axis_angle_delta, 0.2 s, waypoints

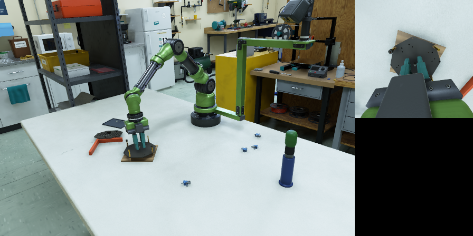R 467 54 48, 2 8 -100, 97 -26 0, 20. Camera 946 965 590, -56 -73 -38, -77 63 -6

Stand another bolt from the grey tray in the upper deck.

position: 0.0 0.0 0.0; rotation: 0.78 -0.61 -0.15 0.2; gripper: 1.4
